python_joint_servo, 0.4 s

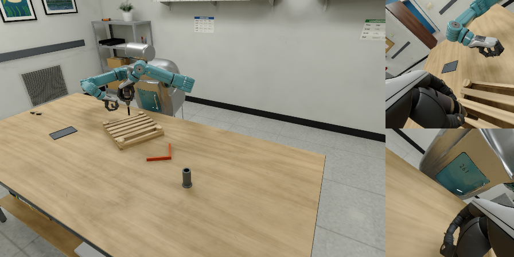R joints 99 33 -76 99 122 -93 -87, 453 -93 55, 1 10 -99, -90 44 4, 0, tips 18 40 106, 19 53 108, 6 45 63. L joints 126 51 -76 101 110 -76 -5, 547 168 232, 0 0 -100, -50 87 0, 25, tips 19 -27 123, 23 -68 124, 6 -67 123. Torso joints 108. Base. Camera 1487 1180 761, -75 -45 -49, -50 87 -2
right.servo_j([1.734, 0.572, -1.318, 1.722, 2.127, -1.627, -1.519])
right.gripper.move(0.000)
right.move_thumb(0.018, 0.040, 0.106)
right.move_index(0.019, 0.053, 0.108)
right.move_middle(0.006, 0.045, 0.063)
left.servo_j([2.203, 0.892, -1.335, 1.770, 1.917, -1.335, -0.081])
left.gripper.move(0.025)
left.move_thumb(0.019, -0.027, 0.123)
left.move_index(0.023, -0.068, 0.124)
left.move_middle(0.006, -0.067, 0.123)
torso.move(0.108)
base.move(0.000, 0.000, 0.000)

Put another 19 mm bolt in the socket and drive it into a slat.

right.servo_j([1.644, 0.783, -1.175, 1.965, 2.186, -1.426, -1.533])
right.move_thumb(0.018, 0.044, 0.104)
right.move_index(0.020, 0.049, 0.105)
right.move_middle(0.006, 0.044, 0.063)
left.servo_j([2.206, 0.832, -1.343, 1.741, 1.984, -1.309, 0.039])
left.gripper.move(0.010)
left.move_thumb(0.020, -0.059, 0.110)
left.move_index(0.021, -0.051, 0.119)
left.move_middle(0.006, -0.053, 0.117)
torso.move(0.109)
